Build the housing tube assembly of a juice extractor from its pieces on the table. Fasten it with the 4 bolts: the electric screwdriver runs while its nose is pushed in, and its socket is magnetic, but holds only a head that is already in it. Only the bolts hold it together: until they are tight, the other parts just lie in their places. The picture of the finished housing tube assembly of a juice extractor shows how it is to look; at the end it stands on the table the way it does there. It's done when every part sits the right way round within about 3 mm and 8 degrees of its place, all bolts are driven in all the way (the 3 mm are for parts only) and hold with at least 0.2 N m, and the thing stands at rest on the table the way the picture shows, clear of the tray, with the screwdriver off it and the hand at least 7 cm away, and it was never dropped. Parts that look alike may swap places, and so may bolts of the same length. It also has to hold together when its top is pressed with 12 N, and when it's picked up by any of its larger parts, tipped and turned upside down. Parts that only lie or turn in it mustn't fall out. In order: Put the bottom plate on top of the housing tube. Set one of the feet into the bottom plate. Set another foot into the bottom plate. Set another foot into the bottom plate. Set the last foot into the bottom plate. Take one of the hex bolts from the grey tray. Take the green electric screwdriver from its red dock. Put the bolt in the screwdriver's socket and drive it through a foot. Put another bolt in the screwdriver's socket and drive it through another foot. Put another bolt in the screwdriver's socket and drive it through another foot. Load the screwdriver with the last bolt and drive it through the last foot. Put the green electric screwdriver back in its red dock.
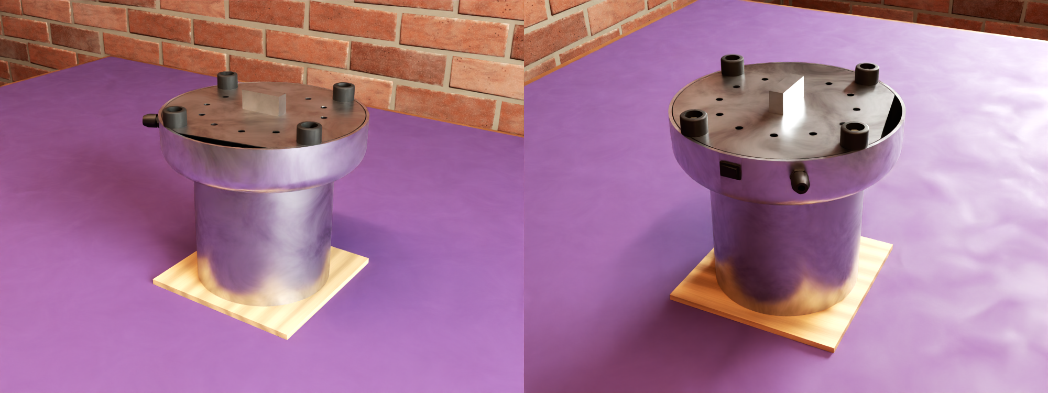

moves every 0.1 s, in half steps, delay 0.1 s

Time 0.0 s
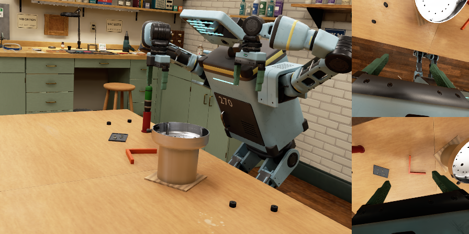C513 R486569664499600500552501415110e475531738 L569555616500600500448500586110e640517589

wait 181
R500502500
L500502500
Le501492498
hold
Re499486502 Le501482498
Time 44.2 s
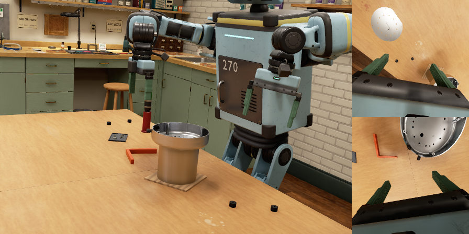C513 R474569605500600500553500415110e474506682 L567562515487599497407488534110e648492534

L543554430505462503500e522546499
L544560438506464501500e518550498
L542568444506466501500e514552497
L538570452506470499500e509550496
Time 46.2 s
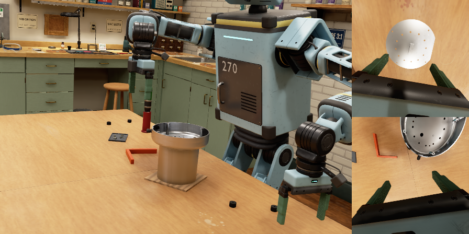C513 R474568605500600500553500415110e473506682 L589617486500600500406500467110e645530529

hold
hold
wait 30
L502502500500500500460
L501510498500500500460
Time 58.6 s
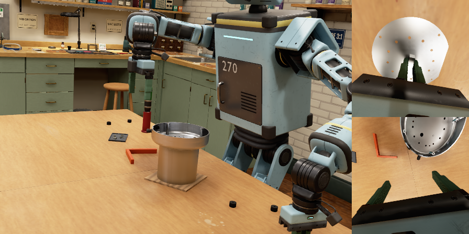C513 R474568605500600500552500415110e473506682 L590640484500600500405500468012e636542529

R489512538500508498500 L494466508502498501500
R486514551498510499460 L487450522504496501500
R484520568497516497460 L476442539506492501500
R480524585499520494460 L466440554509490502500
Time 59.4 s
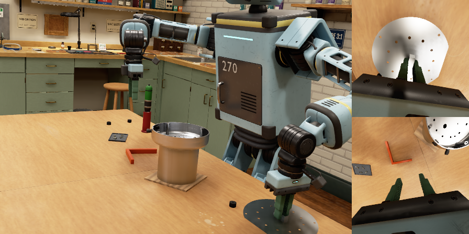C513 R466577635505600497529496404040e466510710 L579620501498600510410503457012e642533528

R473526601499532494500 L455452571510486500500
R473530601501534494500 L456454573512486497500
R473524599499534494500 L454452571512488497500
R473522599499534496500 L454456573509488496500
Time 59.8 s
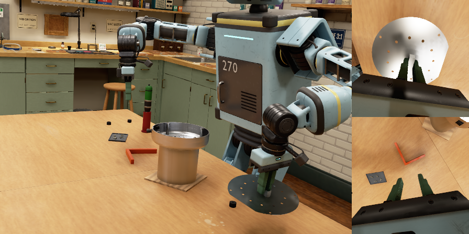C513 R459583656508599494504493400040e468514732 L569610516497599517415507448012e641532528

R473524599501536496500 L454456573507486496500
R473526599501538496500e534506580 L454456571507486496500
R473526599501538496500 L454458571507488494500
R472522597501538498500 L454460571504488493500
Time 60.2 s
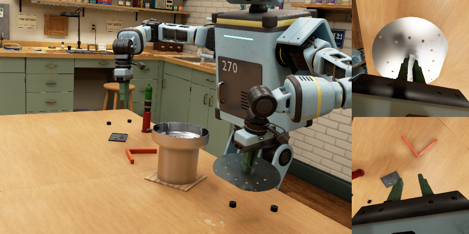C513 R453588678509599491477493403040e475516751 L559601532499598522421513440012e637534527

R471522600502536500500 L454458571501488494500
R471524600501538498500 L454462573501488494500e447512494
R471526600503538497500 L452464573499488494500
R471526600504536499500 L452464572497488495500
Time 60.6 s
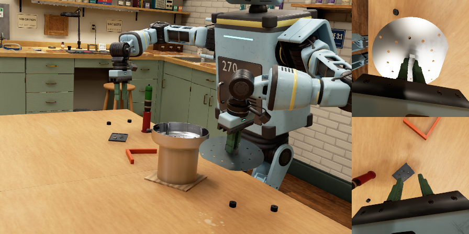C513 R447593699508599489450495414040e484519766 L549592547502597523428517433012e626537525

R471526600504536501500 L452466572497488495500
R471526600506536501500 L452466572495488495500
R471528600506534501500 L452468572493488496500
R471530600506534501500 L452470572491490498500
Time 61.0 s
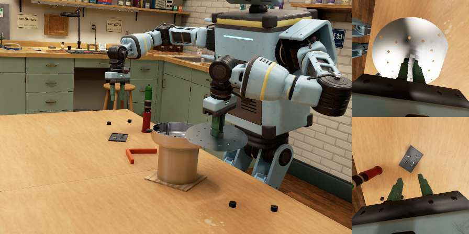C513 R440599721506599491429498430040e492520774 L539585563504598519435517426012e611541526

R473532599507532502500 L450474574491490498500
R475534599507530502500 L448478574492488500500
R472536597507530502500 L448482574492488500500e408492529
R472538595507528502500 L449486576490490500500e409474531
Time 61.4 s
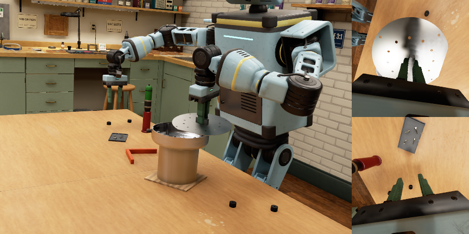C513 R434606742503600494414500449040e496521778 L528580578504599512442512420012e591543530

R473544593507526502500 L448494574490490502500
R474550589507522502500 L448504574490490502500e416488543
R480556571507518502500 L456520564492492502500e431484537
R485556549505516503500 L467534549493494504500
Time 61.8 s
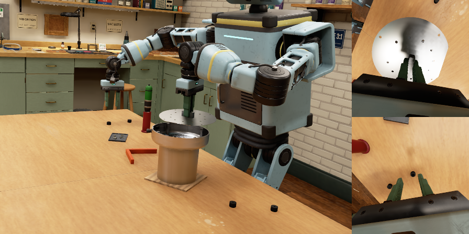C513 R429616762501600499406501466040e495523777 L516580595502600504448505415012e571539538

R494546526502510501500e478510479 L480540528495494503500
R498532509 L493540512
R498514499 L500530502
R502508500 L501522498
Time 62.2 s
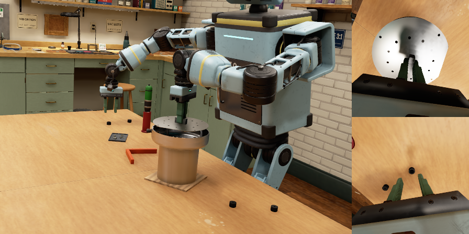C513 R427625766501600500404500471040e491526773 L513589600501600501451501413012e565540543

L500510498
hold
hold
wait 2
L502498500498498500500
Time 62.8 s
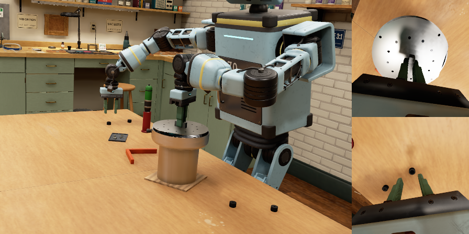C513 R427626766500600500404500471040e490526772 L513591600501600501451502413012e565542543

hold
L500498502500500500500
hold
hold
hold
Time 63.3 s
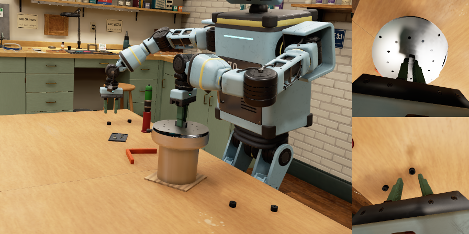C513 R427626766500600500404500471040e490526772 L513591600501600501451501413012e565542544

L500500500
L500504500500502500500
L500506500
L500504500
L500502500
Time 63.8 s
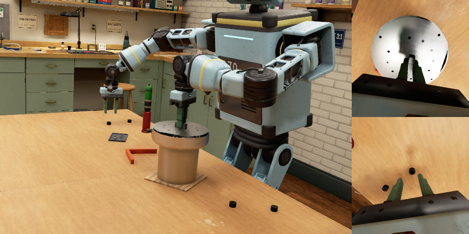C513 R427626766500600500404500471040e490526772 L513592600501600501450501413012e565543544

L500504500
L500504500
L500502500
L500502500
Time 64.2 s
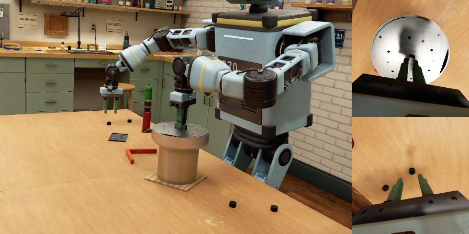C513 R427626766500600500404500471040e490526772 L513593600501600501450501413012e565543544

L500504500
L500504500
L500498500
hold
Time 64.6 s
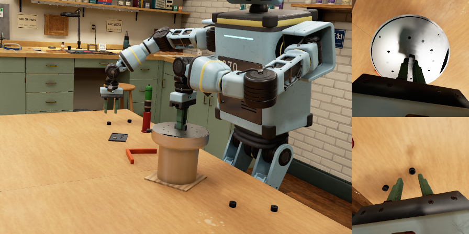C513 R427626766500600500404500471040e490526772 L513593600500600500450500413012e565543544

hold
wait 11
L502498501
hold
L502500501
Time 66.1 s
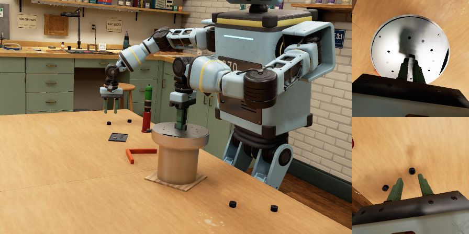C513 R427626766500600500404500471040e490526772 L513593600501600501450501413012e565543544

hold
L500502500
L502502501
hold
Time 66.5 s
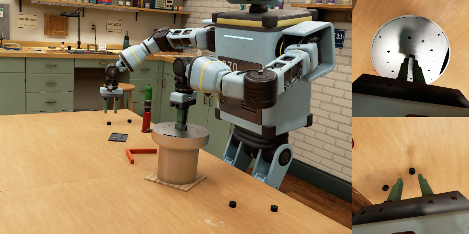C513 R427626766500600500404500471040e490526772 L513594600500600500450501413012e566543544

hold
L504500501
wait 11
L502498501
L502496500
hold
hold
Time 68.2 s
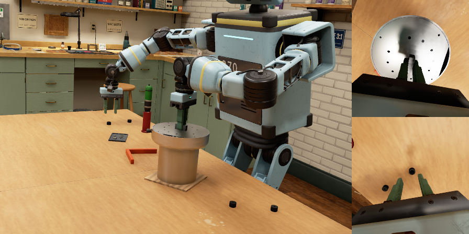C513 R427626766501600500404501471040e490526772 L513593600500600501450501413012e566543544

L502498500
L500500500
hold
L500500502
hold
L503500503
hold
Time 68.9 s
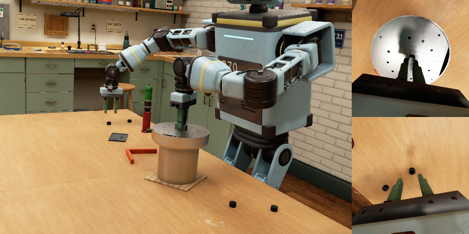C513 R427626766500600500404500471040e490526772 L513594600500600500450500413012e565543544

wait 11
L500500502
L500502500502500500520
hold
hold
L500500498500500500500
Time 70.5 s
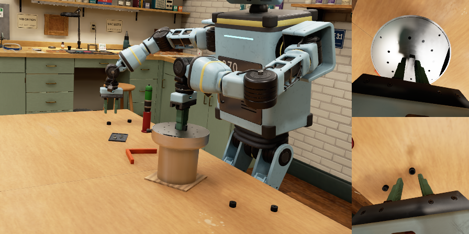C513 R427626766500600500404500471040e490526772 L513594600500600501450501413024e566544544

L500498500
L500492502
L501486504
L500476502
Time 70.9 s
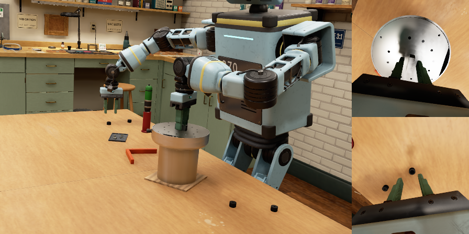C513 R427626766500600500404500471040e490526772 L513593600500600501450501413032e565543544

L500468500
L500472500
L500482500
hold
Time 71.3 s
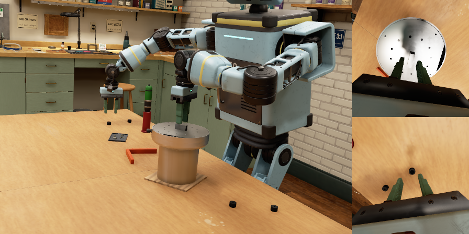C513 R427626766500600500404500471040e490526772 L513588600500600501450501413032e565541543

hold
hold
L500500500
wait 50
L503500497
L510498489500502500500
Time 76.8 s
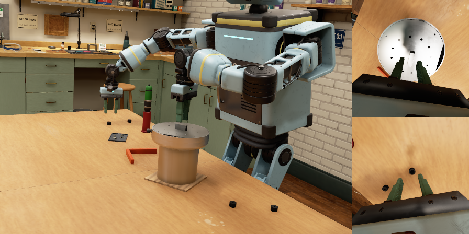C513 R427626766500600500404500471040e490526772 L513586600500600501450501413032e564540543

L521496476500506500508
L534494461500508500500
L548496445502514500500
L560500434502520501500
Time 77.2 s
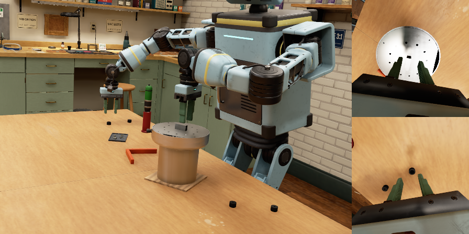C513 R427626766500600500404500471040e490526772 L517586596500600501447501415040e570539539

L566506426500524502500
L570512423500526500500
L570522423500530500500
L568528424500532500500
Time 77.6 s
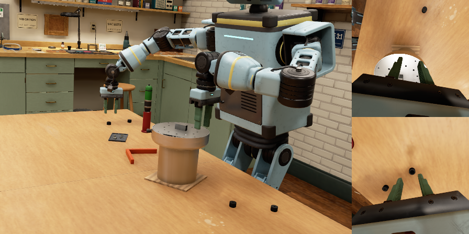C513 R427626766500600500404500471040e490526772 L532587580500600502434501425040e590538529

L566536426500532500500
L563546429500532500500
L558558434498532499500
L552568442498532499500
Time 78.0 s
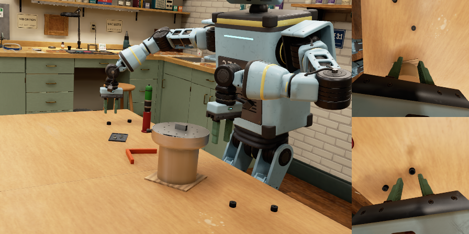C513 R427626766500600500404500471040e490526772 L546595564499600502418501443040e613536525

L543578450498530500500
L534588461498528500500
L524586473498524499500e512514505
L513576486498518499500
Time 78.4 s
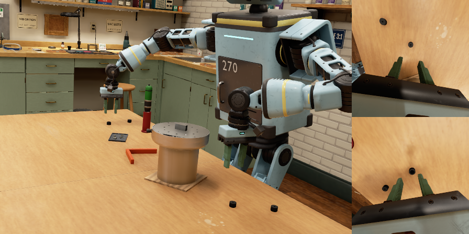C513 R427626766500600500404500471040e490526772 L556611554500600501407500463040e625537525

L505558495498512500500
L502540501
L500520500
hold
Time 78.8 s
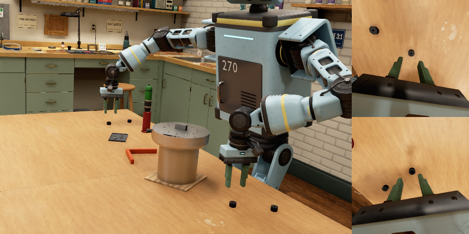C513 R427626766501600500404501471040e490526772 L557625552501600500404501473040e624541526

L500502500
hold
hold
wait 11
R498504500
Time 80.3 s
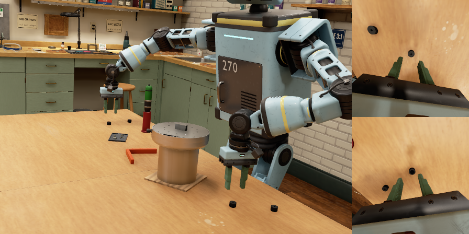C513 R427626766500600500404500471040e490526772 L557626552501600500404500472040e624542526

R498514499
R495528497
R493544498
R494548499
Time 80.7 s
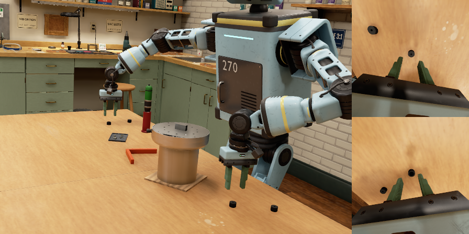C513 R426630766501600500404501471040e489528770 L558626552501600500404500472040e624542526

R496542501
R498530500
R500524500
R500516500
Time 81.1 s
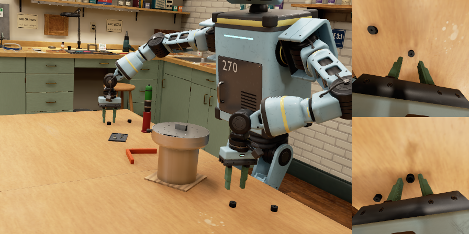C513 R426638766501600500404501471040e485533765 L557626552501600500404501472040e624542526

hold
hold
R502500500500500500460
hold
